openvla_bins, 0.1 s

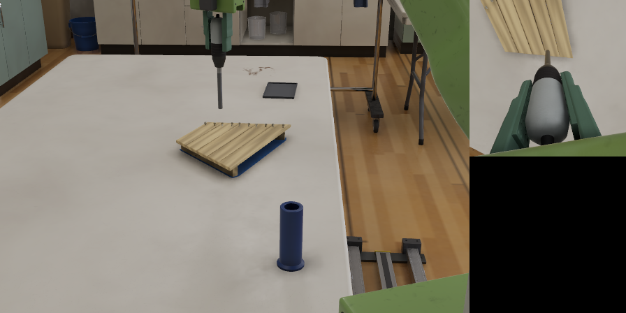R -35 -232 1425, 2 92 40, 85 20 -49, 33. Base. Camera 1381, -2 -92 -39

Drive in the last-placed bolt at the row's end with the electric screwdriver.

128 128 128 128 128 128 56 128 128 128
